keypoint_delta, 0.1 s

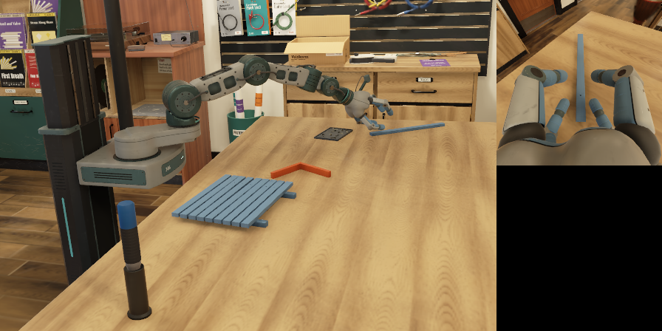R 468 576 2166, 80 55 24, -17 59 -79, 63, tips 0 -41 158, 41 0 158, 0 41 158, -41 0 158. Base. Camera 1400, -2 32 95, 100 5 0

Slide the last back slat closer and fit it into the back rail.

R496511496502497504501502497i500500500m500499500r500500500 B500500500
